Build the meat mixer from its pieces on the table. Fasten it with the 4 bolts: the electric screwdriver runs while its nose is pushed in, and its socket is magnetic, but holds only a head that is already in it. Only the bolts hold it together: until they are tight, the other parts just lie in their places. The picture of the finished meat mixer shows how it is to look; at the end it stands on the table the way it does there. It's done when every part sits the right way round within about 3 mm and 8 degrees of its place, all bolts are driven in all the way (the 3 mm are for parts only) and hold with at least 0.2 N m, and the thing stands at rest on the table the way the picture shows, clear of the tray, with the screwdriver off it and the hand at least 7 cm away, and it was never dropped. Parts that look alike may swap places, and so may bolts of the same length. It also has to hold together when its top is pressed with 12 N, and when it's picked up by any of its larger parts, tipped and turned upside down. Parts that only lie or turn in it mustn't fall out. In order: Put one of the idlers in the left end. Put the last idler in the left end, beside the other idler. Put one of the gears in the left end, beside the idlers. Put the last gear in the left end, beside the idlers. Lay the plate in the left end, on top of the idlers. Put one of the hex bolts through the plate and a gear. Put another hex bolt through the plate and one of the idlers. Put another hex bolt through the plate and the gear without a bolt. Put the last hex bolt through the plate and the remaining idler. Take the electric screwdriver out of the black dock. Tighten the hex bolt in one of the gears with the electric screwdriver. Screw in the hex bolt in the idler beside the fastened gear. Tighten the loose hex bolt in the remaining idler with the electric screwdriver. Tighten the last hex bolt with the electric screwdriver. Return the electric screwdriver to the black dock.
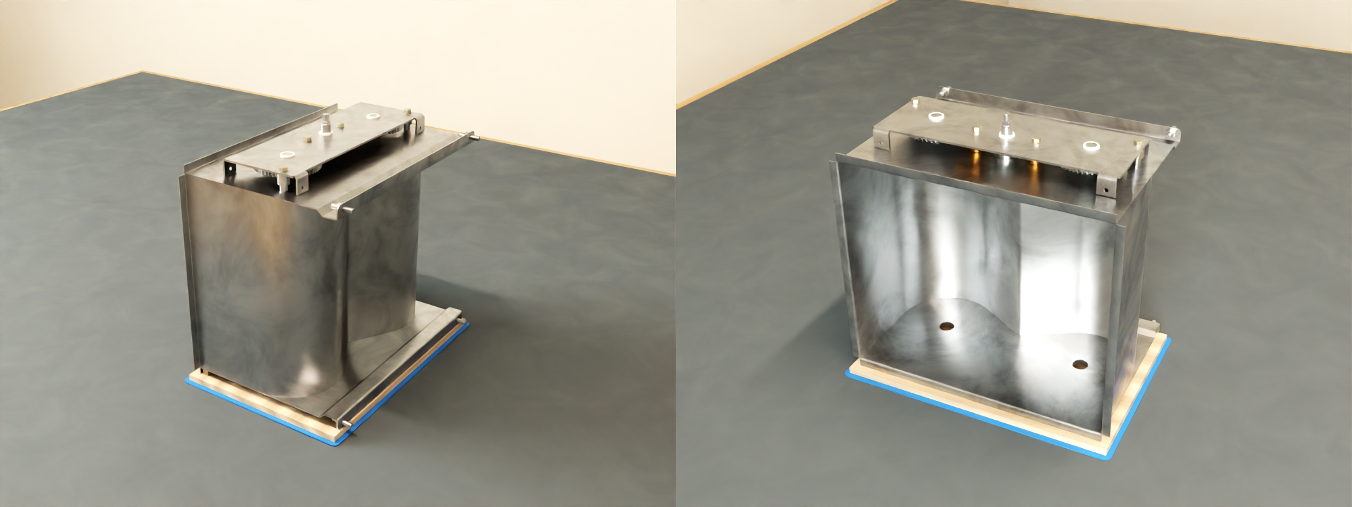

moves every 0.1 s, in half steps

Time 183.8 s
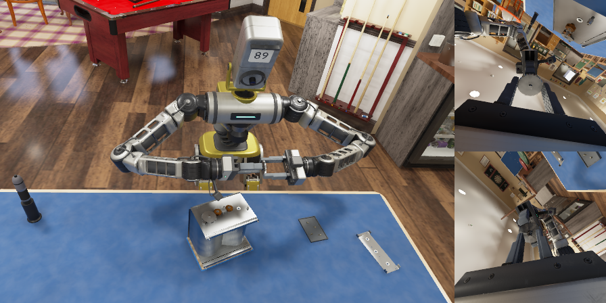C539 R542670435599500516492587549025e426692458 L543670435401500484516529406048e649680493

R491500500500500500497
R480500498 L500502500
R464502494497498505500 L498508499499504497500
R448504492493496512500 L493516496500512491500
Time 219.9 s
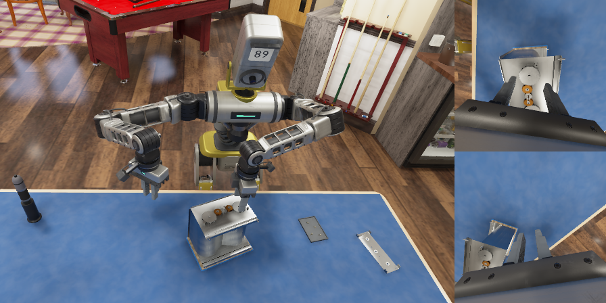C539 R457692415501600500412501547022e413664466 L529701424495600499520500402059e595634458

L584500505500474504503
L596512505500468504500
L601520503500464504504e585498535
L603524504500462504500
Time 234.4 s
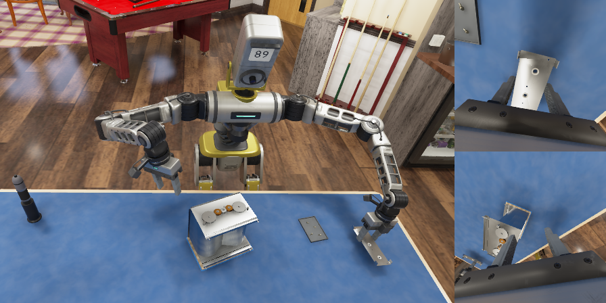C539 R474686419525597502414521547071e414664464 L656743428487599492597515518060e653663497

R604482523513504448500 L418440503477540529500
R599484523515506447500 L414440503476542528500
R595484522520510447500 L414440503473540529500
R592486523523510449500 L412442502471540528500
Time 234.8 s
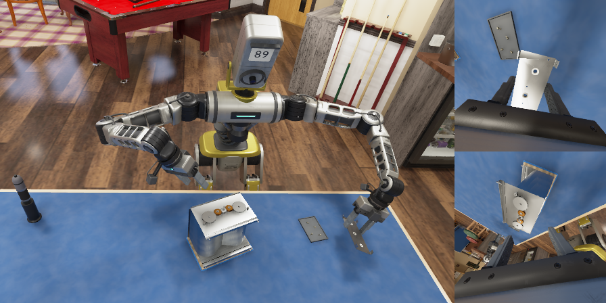C539 R495683424559580510430545556072e415668464 L638731428463591481593534484060e656663507

R588486523527512451500e499518502 L412444502469540527500
R584486521528512454505 L409444503469538527500e505500523
R581484519531512456500e504526500 L407442504467536527500
R578486520533512457500 L405438503465536526500
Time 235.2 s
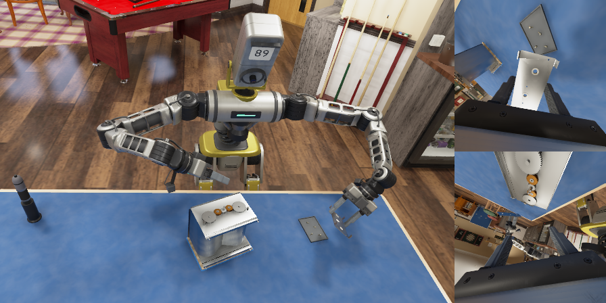C539 R513680428583553519452550572077e415672463 L618718429441577475576542451060e658662513

R574492518535514457497 L406442505463534525500
R574486515536514460500 L406440505461534524500
R571486516537514461500 L405438507461532524500
R568488512536514463500 L403438506461530524500
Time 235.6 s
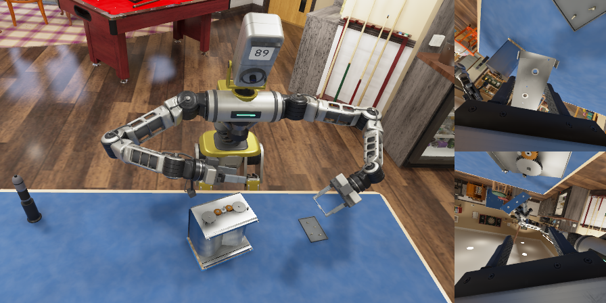C539 R528677432596521520473540588074e418681462 L598705430423557472554535424060e658663515

R560490510533512468500 L403438506460528524500
R553490511528508474500e520534488 L405438507460526524500
R539494508519506483500 L407440508460524524500e497506480
R525498505510504490500 L408440509461522522500
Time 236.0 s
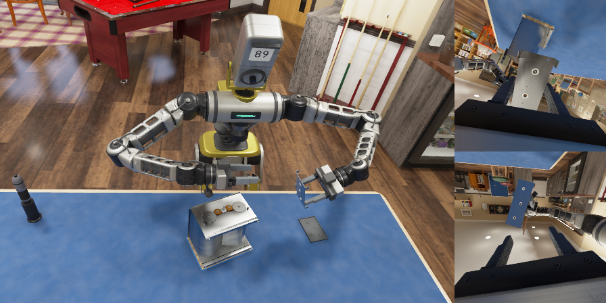C539 R538675433599502516484527595074e422688460 L577692432410535474533517407060e657665512

R512498502 L407438511459518521500
R504502500501500498500 L406442513461518522500
R500500500 L407440511461516522500
L408442509462514520500
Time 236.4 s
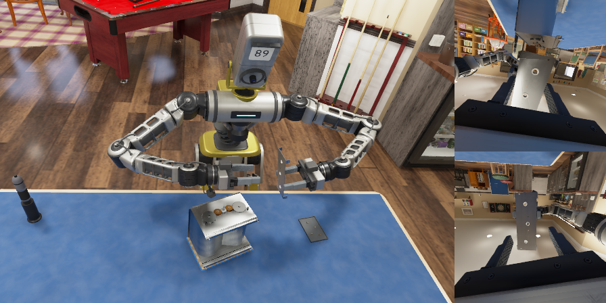C539 R539675434599500516485526595074e423689460 L558679434403514479521493402060e655668504

L416446508465512517500e480518448
L428454506471510516500
L450468504478506511500
L469480503487504507500
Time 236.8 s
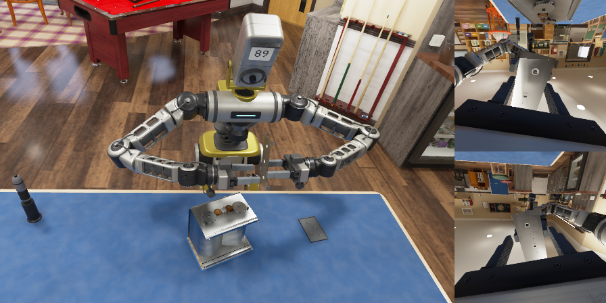C539 R539675434599500516485526595074e423689460 L544671435401501483516476404060e651672494

L486490501494502503500
L496496500
hold
hold
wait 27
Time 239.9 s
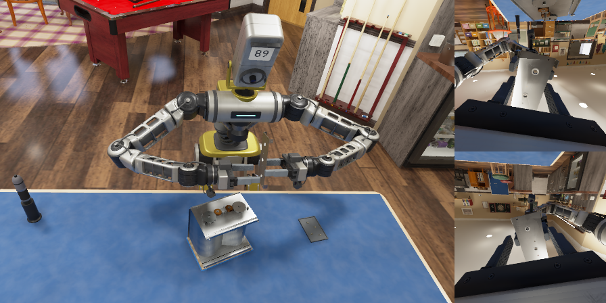C539 R539675434599500516485526595074e423689460 L543670435401500484516474405060e650673493

R502494501
R501488503
R502476505
R502466508
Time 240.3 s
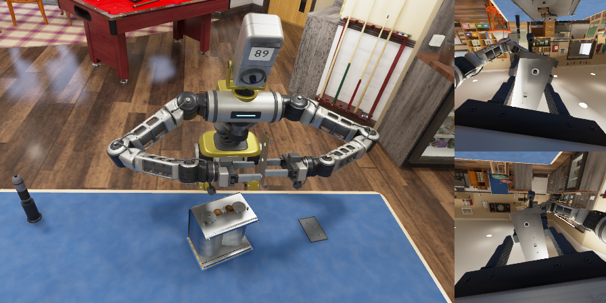C539 R539672434599500516485526595074e423688459 L543670435401500484516474405060e650673493

R503460511
R505460512
R509466509
R513476509
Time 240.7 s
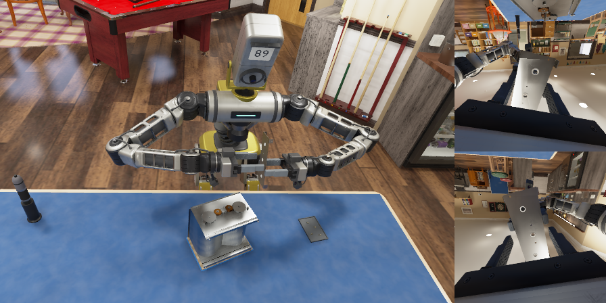C539 R541664436599500516485526595074e423684457 L543670435401500484516474405060e650673493

R517486507498500499500
R519494503
R515500501
R511502501
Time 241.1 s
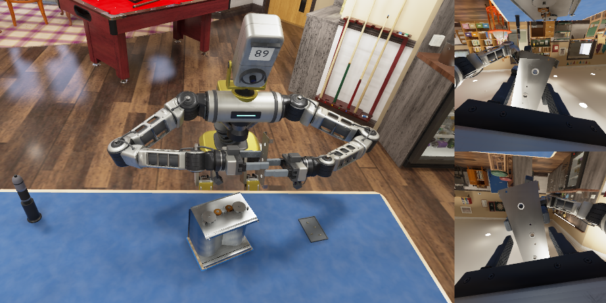C539 R544663437599500516485527595074e425683455 L543670435401500484516474405060e650673493

hold
hold
R500500500500500500460
R500500500500500500460
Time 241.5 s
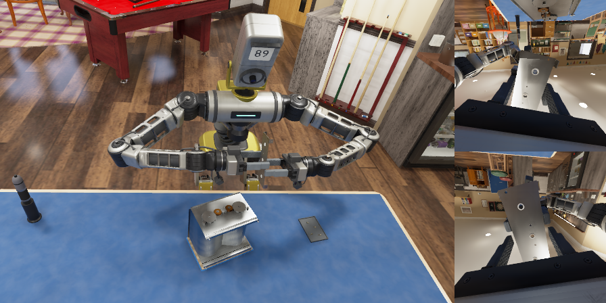C539 R545663437599500516485527595059e426683455 L543670435401500484516474405060e650673493

R500500500500500500460
R500500500500500500490 L500500500
R500498500500500500490
R500498500500500500490
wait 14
L500500500500500500514
L500500500500500500512
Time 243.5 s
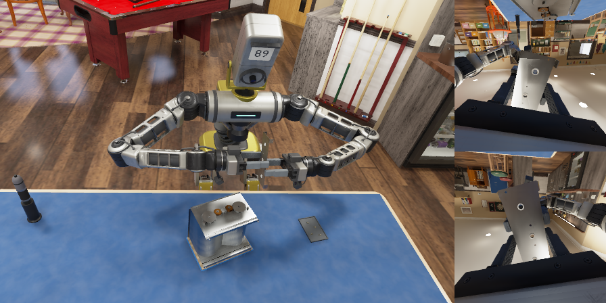C539 R545663437599500516485527595059e426683454 L543670435401500484516474405068e650673493

hold
hold
L500500500500500500504
hold
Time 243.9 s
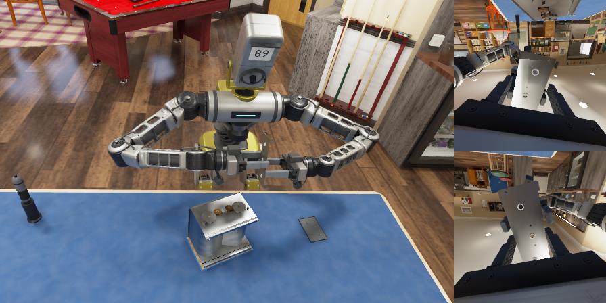C539 R545663437599500516485527595059e426683455 L543670435401500484516474405074e650673493

hold
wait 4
L502500501
L508500502
R497502501 L519500503
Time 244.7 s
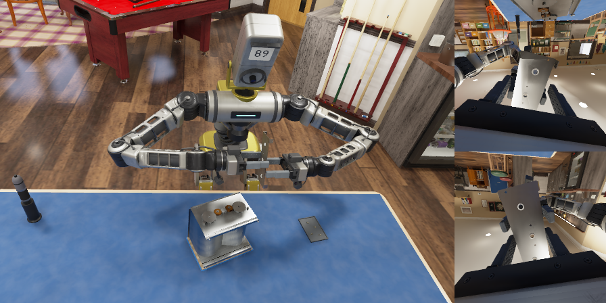C539 R545663437599500516485527595059e426683454 L543670435401500484516474405076e651673493

R491504500501496503500 L529502505496504495500
R480508498498492508500 L537504507491510491500
R471514495494488519500 L539506508485516485500
R460522494493482530500 L537510507479524480500
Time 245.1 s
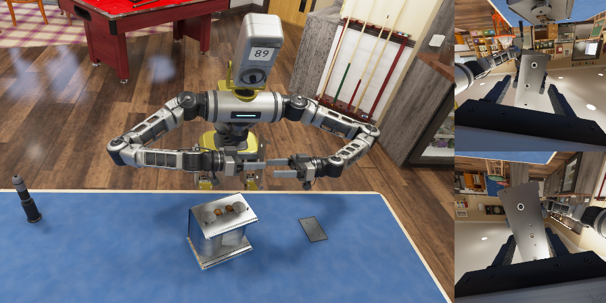C539 R541665437598507521478527594059e425681455 L551671437401505490508468406076e652671497

R456530497491478541500 L533512507474530472500
R455536496488478546500 L527514505473532467500e489468474
R456538497488480551500 L525516505473530462500
R457540495487484552500 L524518502474530461500
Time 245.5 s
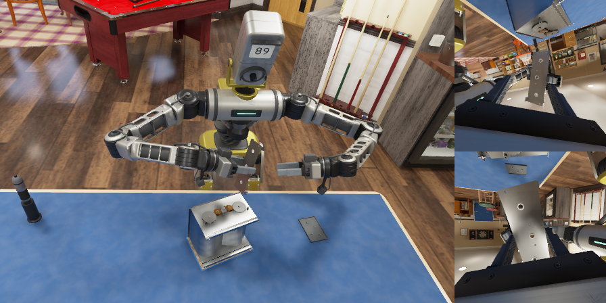C539 R531672436586539533456523587059e425671453 L557674438404528509478452415076e651666492

R458544493486488554500 L525522500476528460500
R459542491485492553500 L526520498476526457500
R461542492485496553500 L526520498477524455500
R464542491483500552500 L524520497477522455500
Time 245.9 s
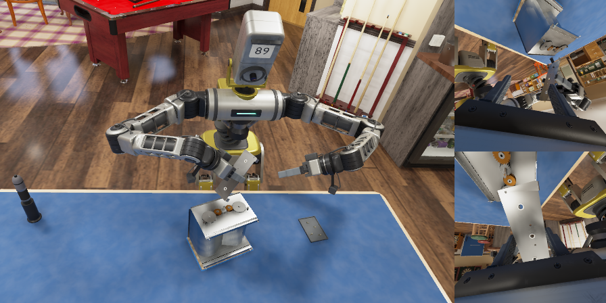C539 R523681435561572532443512581059e428663449 L563678438421558519447450432076e647659485

R466542488480504553500 L525520496478520453500e479458480
R469542490478508552500e524468486 L526520494479518452500
R471542491479510550500 L524522493481516451500
R474540490478512549500 L524522493481514451500
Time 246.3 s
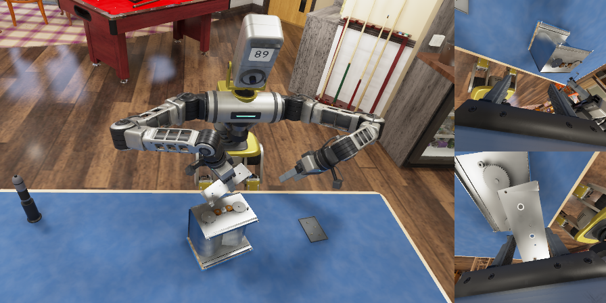C539 R516690432530594517445502583059e433657446 L568683437449584517423463448076e642651481

R478544490478514545500 L524524493480512450500
R482542492480512537500 L524522490480508450500
R487536495486510526500 L521522491482506454500e474462486
R493528496491506516500 L517524493484504459500
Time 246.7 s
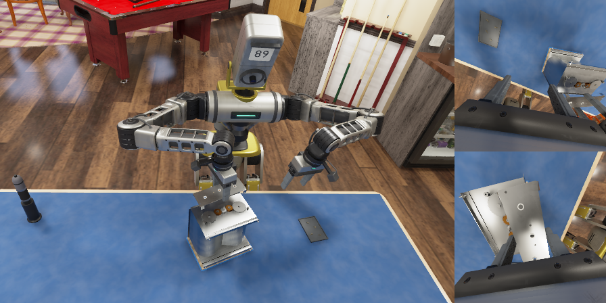C539 R512699431504600502453500588059e439654443 L573688435483598506411487457076e637643477

R496518498496502507500 L514520496488502468500
L509516496493500480500
R500502500500500500500 L505512498
L502506501499500497500
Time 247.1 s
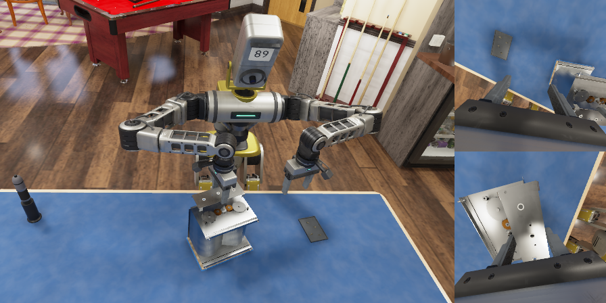C539 R511702430500600500453500588059e440654442 L575691434499600500409499458076e634641476

hold
hold
hold
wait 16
R502498496
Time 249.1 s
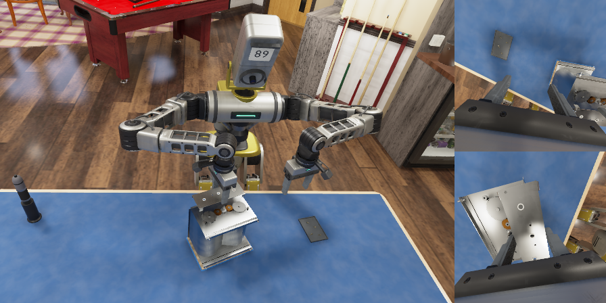C539 R511702430501600500453500588059e440654442 L575692434499600500409499458076e634641476

R508500486
R514500471
R520502459
R522504455497500501500
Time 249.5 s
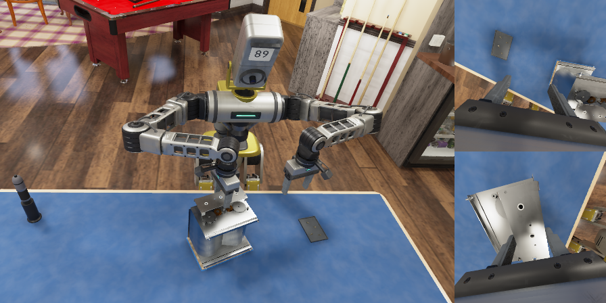C539 R514702425500600501453500588059e444654441 L575692434499600500409499458076e634641476

R518506462
R512508474
R505508487
R502510496
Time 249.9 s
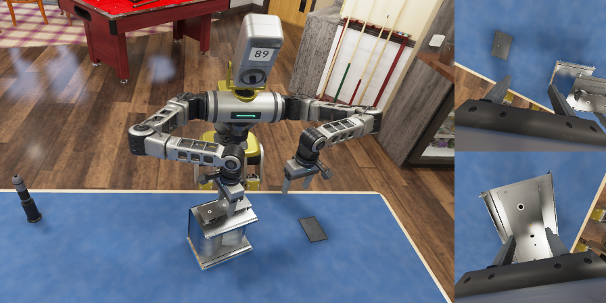C539 R517704419500600499453501588059e448655439 L575692434499600500409499458076e634641476

R500508500
R500508500
R500508500
R500510500
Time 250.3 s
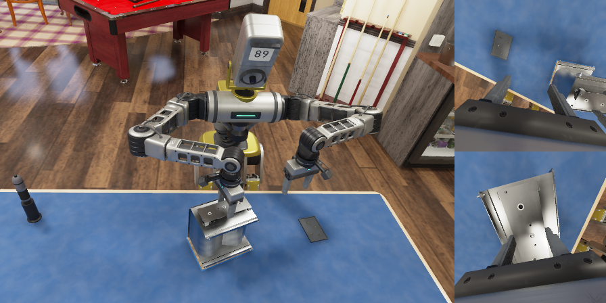C539 R517706419500600499453501588059e447656439 L575692434499600500409499458076e634641476

R499510502e499496502
R500508500
R500510500
R500512500
